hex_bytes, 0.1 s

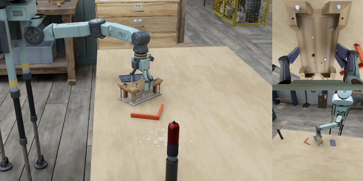R 21 691 1616, 0 100 0, 67 0 -74, 102. Base. Camera 760, 0 41 91, 100 0 0

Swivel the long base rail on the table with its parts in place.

7FF801807800800800389800800800
